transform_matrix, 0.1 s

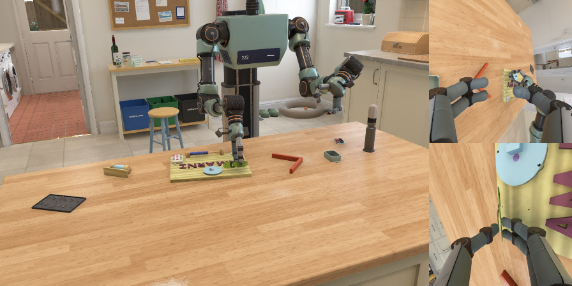R 599 -306 54, 56 -13 -82, -80 19 -58, 1, tips 0 -10 145, 12 8 147, -12 8 146. L 609 39 227, 28 -77 -57, -18 -63 76, 37, tips 0 28 130, 12 -26 131, -12 -26 131. Base. Camera 1842 -824 617, -89 30 -34, 33 94 -4
right matrix: -0.226 -0.796 0.561 0.599 -0.974 0.187 -0.127 -0.306 -0.003 -0.575 -0.818 0.054; gripper: 0.001; thumb: 0.000 -0.010 0.145; index: 0.012 0.008 0.147; middle: -0.012 0.008 0.146
left matrix: 0.943 -0.176 0.284 0.609 0.114 -0.628 -0.769 0.039 0.314 0.758 -0.572 0.227; gripper: 0.037; thumb: 0.000 0.028 0.130; index: 0.012 -0.026 0.131; middle: -0.012 -0.026 0.131
base: 0.000 0.000 0.000

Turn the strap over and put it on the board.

right matrix: -0.231 -0.796 0.559 0.600 -0.973 0.191 -0.130 -0.305 -0.003 -0.574 -0.819 0.041; gripper: 0.000; thumb: 0.000 0.002 0.140; index: 0.012 -0.003 0.143; middle: -0.012 -0.001 0.142
left matrix: 0.943 -0.176 0.284 0.610 0.115 -0.628 -0.770 0.040 0.313 0.758 -0.572 0.227; middle: -0.012 -0.027 0.131
